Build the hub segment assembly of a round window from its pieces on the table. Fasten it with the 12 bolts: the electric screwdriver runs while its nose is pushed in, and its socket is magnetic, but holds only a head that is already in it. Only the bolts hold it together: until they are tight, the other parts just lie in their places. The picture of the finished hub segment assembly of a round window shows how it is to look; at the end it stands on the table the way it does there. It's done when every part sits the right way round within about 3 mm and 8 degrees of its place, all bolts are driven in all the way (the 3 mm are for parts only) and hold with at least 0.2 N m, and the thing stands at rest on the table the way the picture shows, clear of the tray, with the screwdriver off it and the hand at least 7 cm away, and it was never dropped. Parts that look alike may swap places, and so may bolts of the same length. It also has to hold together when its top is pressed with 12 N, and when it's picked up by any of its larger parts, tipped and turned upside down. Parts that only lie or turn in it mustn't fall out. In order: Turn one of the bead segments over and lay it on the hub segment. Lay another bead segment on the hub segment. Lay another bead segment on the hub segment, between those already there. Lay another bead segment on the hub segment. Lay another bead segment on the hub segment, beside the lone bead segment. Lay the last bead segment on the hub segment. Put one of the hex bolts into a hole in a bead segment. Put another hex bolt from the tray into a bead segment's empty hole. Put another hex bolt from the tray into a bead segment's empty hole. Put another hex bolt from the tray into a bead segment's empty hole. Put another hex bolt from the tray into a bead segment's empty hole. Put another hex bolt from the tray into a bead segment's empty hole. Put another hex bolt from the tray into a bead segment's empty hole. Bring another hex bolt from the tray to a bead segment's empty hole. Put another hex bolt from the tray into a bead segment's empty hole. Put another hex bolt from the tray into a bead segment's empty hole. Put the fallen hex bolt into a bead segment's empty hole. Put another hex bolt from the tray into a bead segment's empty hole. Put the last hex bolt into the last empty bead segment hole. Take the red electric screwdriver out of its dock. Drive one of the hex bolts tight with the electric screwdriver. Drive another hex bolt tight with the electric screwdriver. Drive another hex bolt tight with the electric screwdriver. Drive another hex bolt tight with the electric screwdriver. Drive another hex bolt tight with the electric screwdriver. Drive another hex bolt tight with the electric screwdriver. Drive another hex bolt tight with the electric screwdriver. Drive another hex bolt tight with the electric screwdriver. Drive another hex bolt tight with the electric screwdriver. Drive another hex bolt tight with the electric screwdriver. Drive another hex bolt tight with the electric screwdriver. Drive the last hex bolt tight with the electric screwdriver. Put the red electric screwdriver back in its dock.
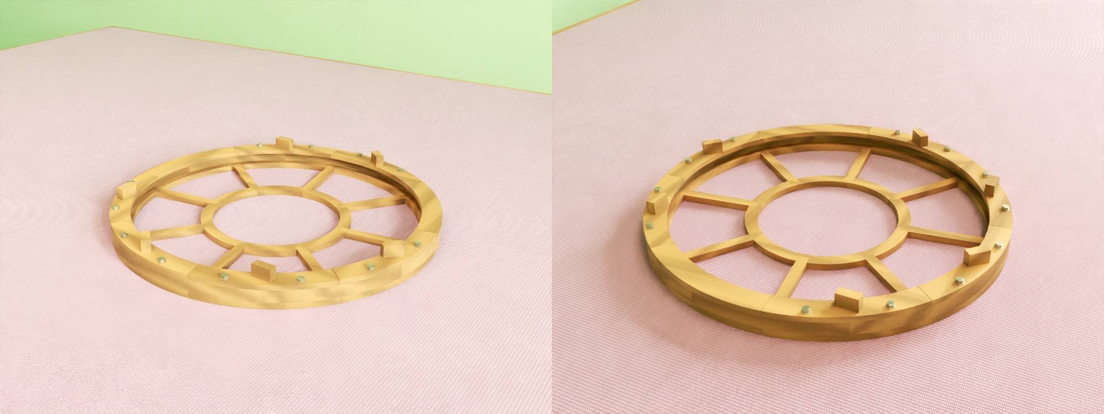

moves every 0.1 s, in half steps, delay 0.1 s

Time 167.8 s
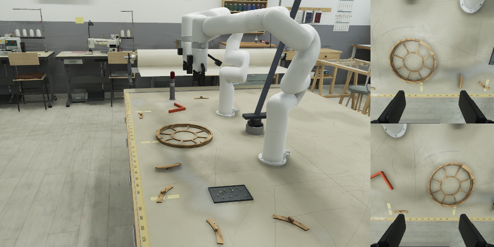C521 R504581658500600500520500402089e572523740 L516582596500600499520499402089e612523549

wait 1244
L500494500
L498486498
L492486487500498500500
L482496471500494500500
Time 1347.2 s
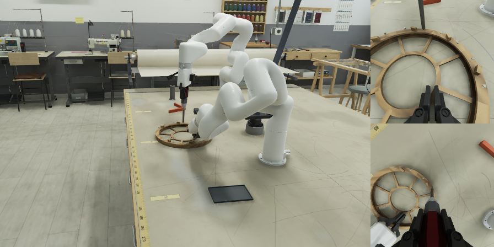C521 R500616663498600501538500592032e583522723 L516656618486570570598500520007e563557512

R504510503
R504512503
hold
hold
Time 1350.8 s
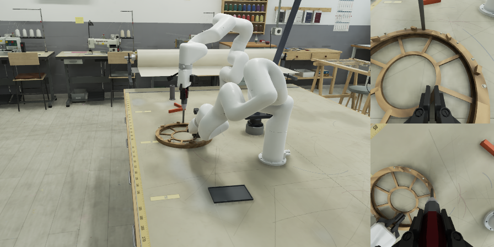C521 R500617663497600501538500592032e583522723 L516656618486570570598500520007e563557512

hold
hold
hold
hold
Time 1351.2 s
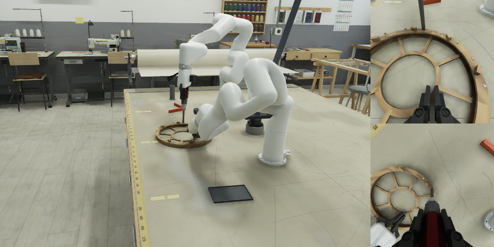C521 R500617663497600501538500592032e583522723 L516656618486570570598500520007e563557512

hold
hold
hold
hold
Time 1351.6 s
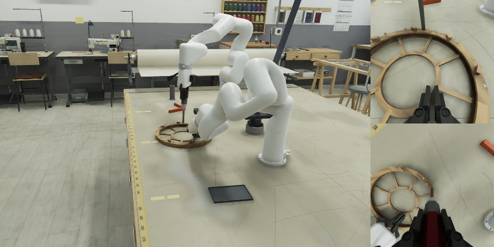C521 R500617663497600501538500592032e583522723 L516656618486570570598500520007e563557512

hold
R504508503
R502506502
R500498500
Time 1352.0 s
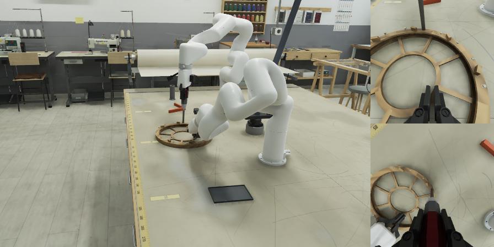C521 R500617663497600501538500592032e583522723 L516656618486570570598500520007e563557512

R498490500
R494476497
R486458496
R467454490
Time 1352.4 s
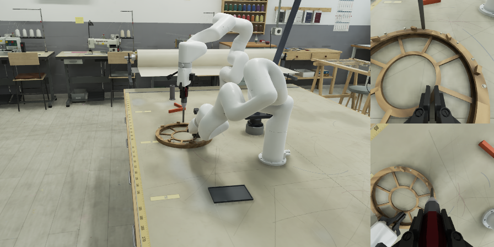C521 R500614662498600501538500592032e583522723 L516656618486570570598500520007e563557512

R451470487
R448488485
R452498485
R469508490
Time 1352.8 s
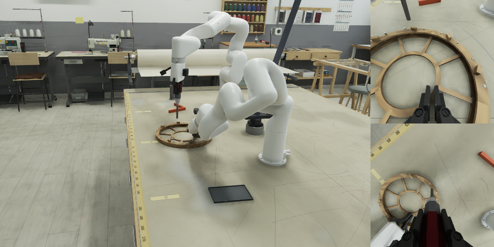C521 R490609660499600501538499592032e576521720 L516656618486570570598500520007e563557512

R485508494
R492506497
hold
R502502500
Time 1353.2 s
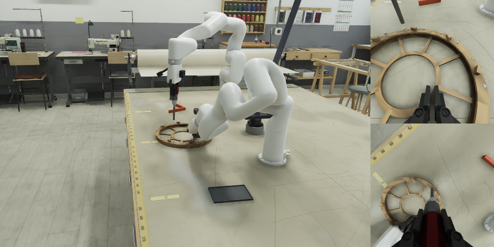C521 R486611659498600501538499592032e571521718 L516656618486570570598500520007e563557512

hold
hold
R500498500
hold
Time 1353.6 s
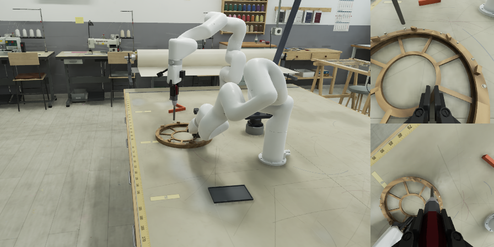C521 R487611659498600501538499592032e571521718 L516656618486570570598500520007e563557512

hold
hold
hold
hold
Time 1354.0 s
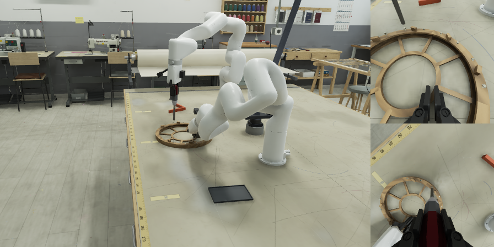C521 R487611659498600501538499592032e571521718 L516656618486570570598500520007e563557512

hold
hold
hold
hold
hold
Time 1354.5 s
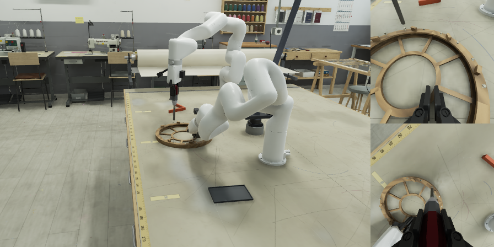C521 R487611659498600501538499592032e571521718 L516656618486570570598500520007e563557512

hold
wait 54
R500500500
R498504502
R496508501
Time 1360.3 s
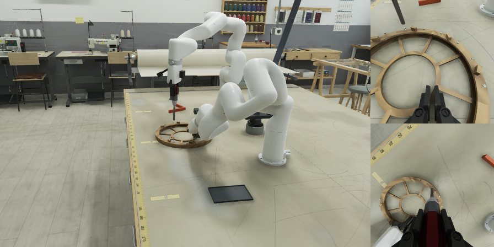C521 R487611659498600501538499592032e571521718 L516656618486570570598500520007e563557512

R496510501
R496510501
R498510502
R500510500
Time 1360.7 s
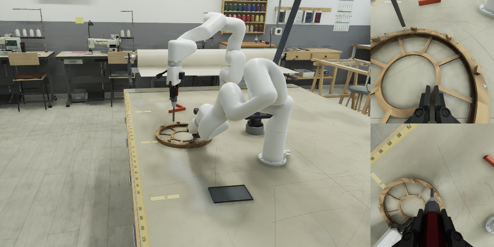C521 R486613659498600501538499592032e570521718 L516656618486570570598500520007e563557512

R500510498
R500510500
R500510500
R502512502
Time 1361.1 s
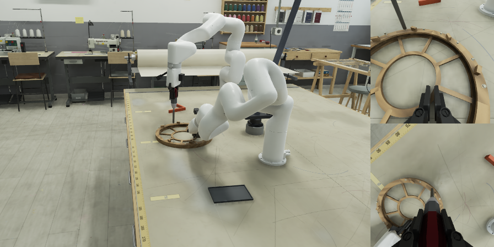C521 R486615659499600502538499592032e569521718 L516656618486570570598500520007e563557512

R504510503
R504508503
R504510503
R504510503
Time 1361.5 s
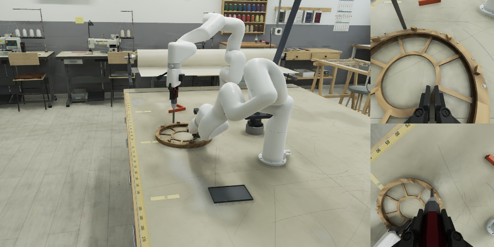C521 R486616659499600502538499592032e569521718 L516656618486570570598500520007e563557512

R504510503
R504510503
hold
R504512503
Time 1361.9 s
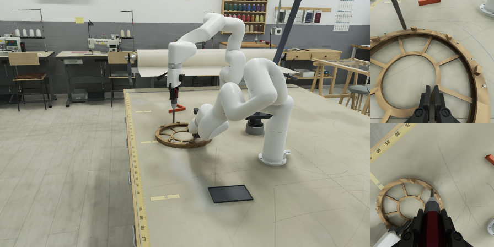C521 R486616659498600501538500592032e569521718 L516656618486570570598500520007e563557512

hold
hold
hold
R504512503
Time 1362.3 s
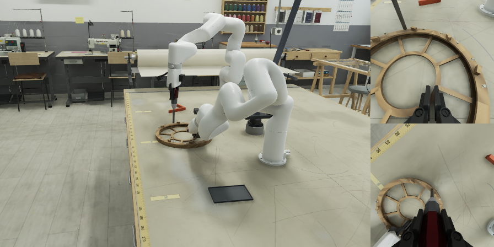C521 R486616659498600501538500592032e569521718 L516656618486570570598500520007e563557512

hold
hold
hold
hold
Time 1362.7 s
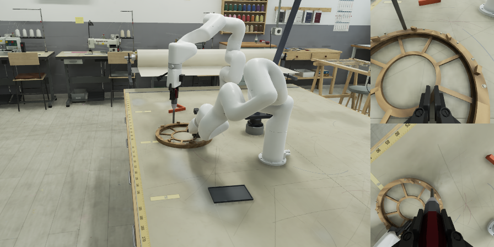C521 R486616659498600501538500592032e569521718 L516656618486570570598500520007e563557512

R504512503
hold
hold
R504512503
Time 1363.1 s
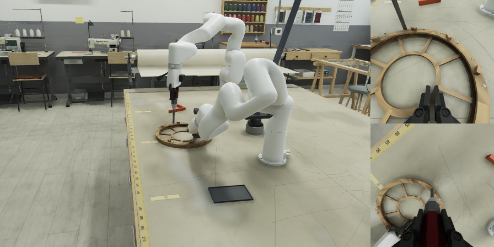C521 R486616659498600501538500592032e569521718 L516656618486570570598500520007e563557512

hold
hold
R504512503
hold
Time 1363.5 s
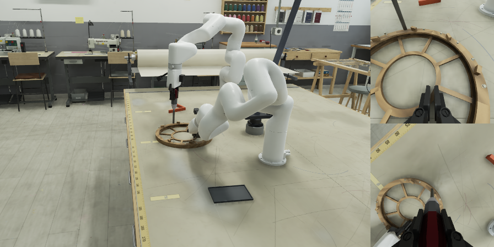C521 R486617659498600501538500592032e569521718 L516656618486570570598500520007e563557512

hold
R504512503
hold
hold
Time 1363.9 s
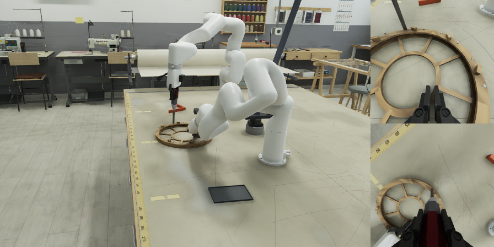C521 R486617659498600501538500592032e569521718 L516656618486570570598500520007e563557512

R504512503
hold
R504512503
hold
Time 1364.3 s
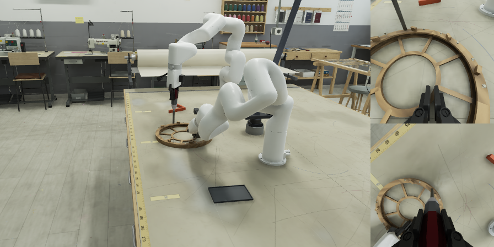C521 R486617659498600501538500592032e569521718 L516656618486570570598500520007e563557512

hold
R504512503
hold
hold
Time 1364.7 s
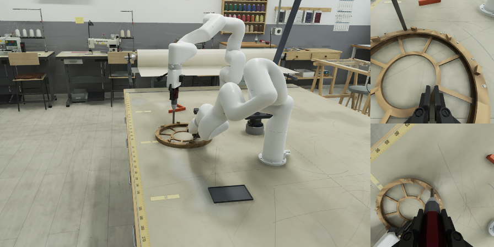C521 R486617659498600501538500592032e569521718 L516656618486570570598500520007e563557512

R506512503
hold
hold
R504512503
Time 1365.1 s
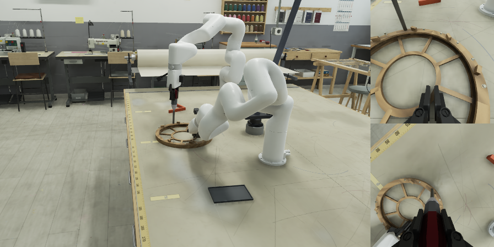C521 R486617659498600501538500593032e569521718 L516656618486570570598500520007e563557512

hold
hold
hold
hold
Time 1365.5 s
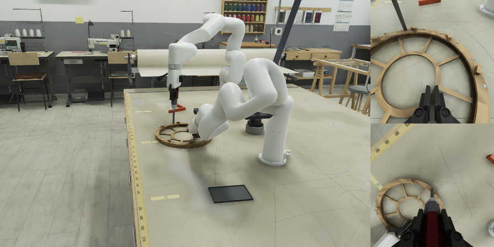C521 R486617659498600501538500592032e569521718 L516656618486570570598500520007e563557512

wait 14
R504510503
R502506500
R500500500
R498494500
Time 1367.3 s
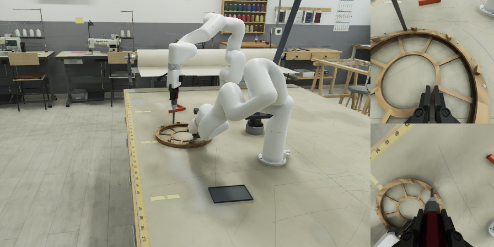C521 R486617659498600501538500592032e569521718 L516656618486570570598500520007e563557512

R498486500
R496474497
R485462488
R475462478
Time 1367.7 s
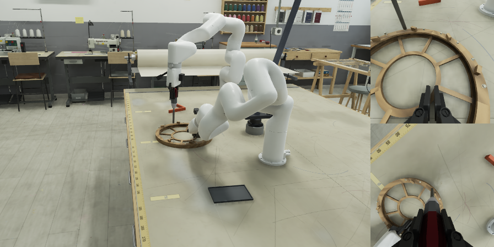C521 R486614659498600501538500592032e569521718 L516656618486570570598500520007e563557512

R468478471
R464488469
R468500471
R475506478
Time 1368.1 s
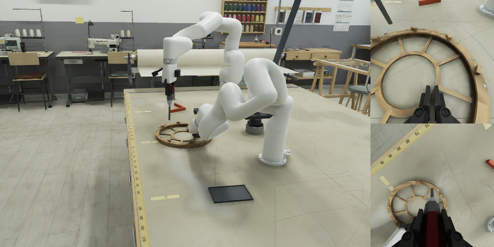C521 R479609653499600502538499592032e562522716 L516656618486570570598500520007e563557512

R484508486
R491508493
R497502496
hold
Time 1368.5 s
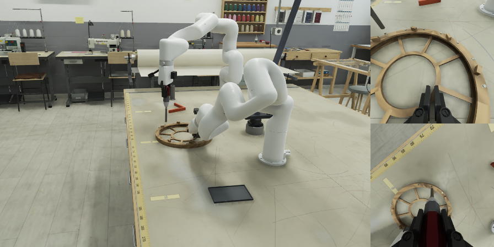C521 R475611650499600501538499592032e557523714 L516656618486570570598500520007e563557512

hold
R500498500
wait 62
R498502502
R496506503
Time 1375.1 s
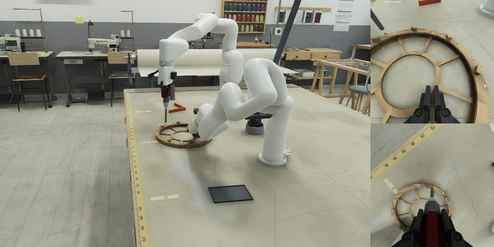C521 R475611650498600501538499592032e557523714 L516656618486570570598500520007e563557512

R495510505
R496510503
R498510502
R500510502
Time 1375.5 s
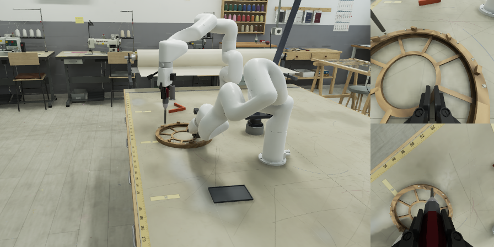C521 R474613651498600501538499592032e556523713 L516656618486570570598500520007e563557512

R500510500
R500510500
R502512500
R502508502
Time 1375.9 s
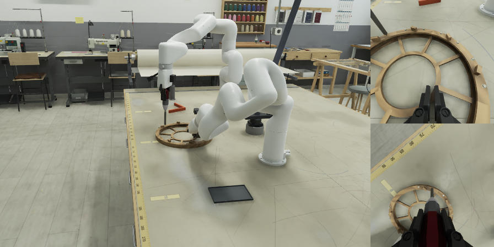C521 R474615651498600501538500592032e555523713 L516656618486570570598500520007e563557512

R504510503
R503510504
R503510504
hold
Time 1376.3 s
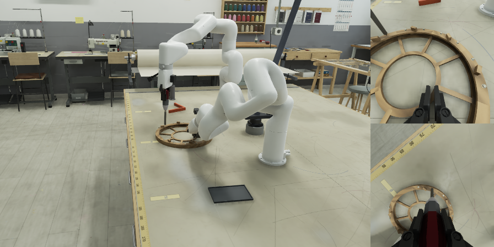C521 R474616651498600501538500593032e556523713 L516656618486570570598500520007e563557512

R503512504
hold
hold
R504512503
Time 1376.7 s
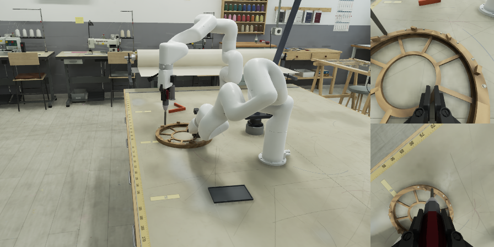C521 R474616651498600500538500592032e556523713 L516656618486570570598500520007e563557512

hold
hold
R504512503
hold
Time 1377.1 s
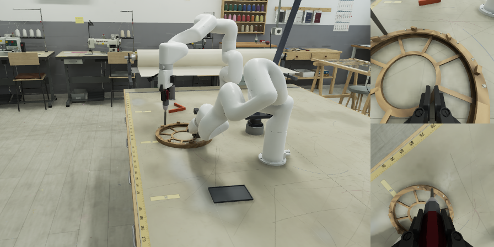C521 R474616651498600501538500592032e556523713 L516656618486570570598500520007e563557512

R504514503
hold
hold
hold
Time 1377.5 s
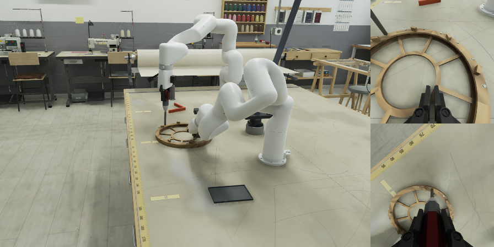C521 R474616651498600501538500592032e556523713 L516656618486570570598500520007e563557512

R506512503
hold
hold
R504514503
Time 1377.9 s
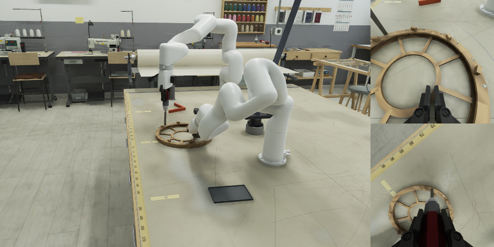C521 R474616651497600501538500592032e556523713 L516656618486570570598500520007e563557512

hold
hold
hold
hold
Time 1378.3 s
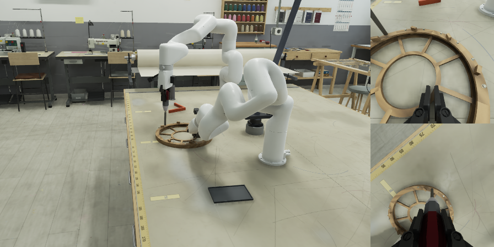C521 R474617651498600501538500592032e556523713 L516656618486570570598500520007e563557512

hold
hold
hold
R506514503
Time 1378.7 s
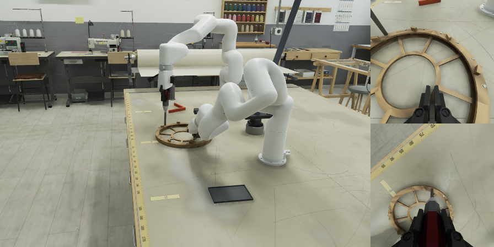C521 R474617651498600501538500592032e556523713 L516656618486570570598500520007e563557512

hold
hold
R504512503
hold
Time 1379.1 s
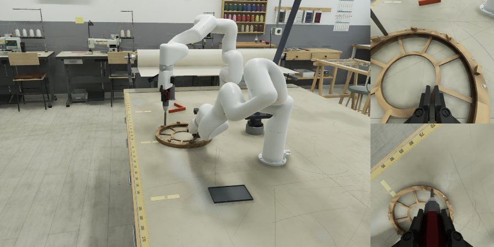C521 R474617651497600501538500592032e556523713 L516656618486570570598500520007e563557512

hold
R504514503
hold
hold
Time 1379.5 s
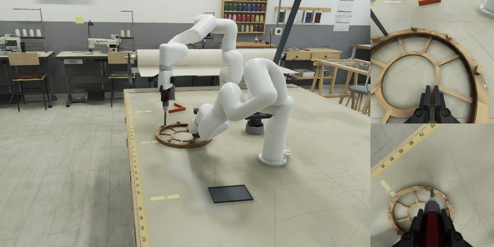C521 R474617651498600501538500592032e556523713 L516656618486570570598500520007e563557512

hold
R506514503
R506512503
hold
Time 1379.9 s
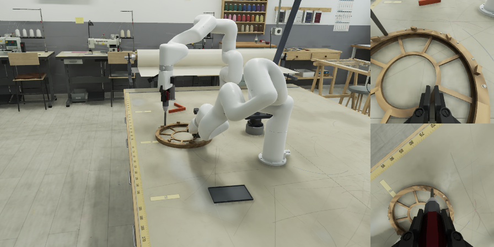C521 R474617651497600501538500592032e556523713 L516656618486570570598500520007e563557512

hold
hold
hold
hold
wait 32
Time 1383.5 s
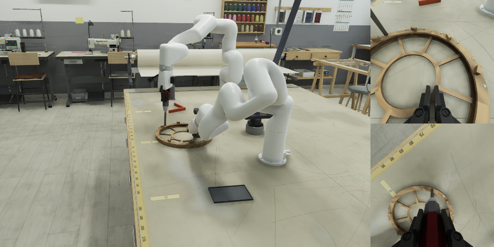C521 R474617651497600501538500592032e556523713 L516656618486570570598500520007e563557512

hold
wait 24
R504512503
R502510502
R502506502
